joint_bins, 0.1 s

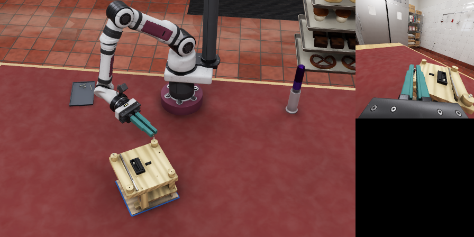R joints 49 44 123 45 101 -17, 356 -54 181, 60 79 -15, 79 -61 -2, 6. Camera 1340 169 1224, -71 -10 -70, -13 99 -1

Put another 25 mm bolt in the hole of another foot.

128 128 128 128 128 128 16
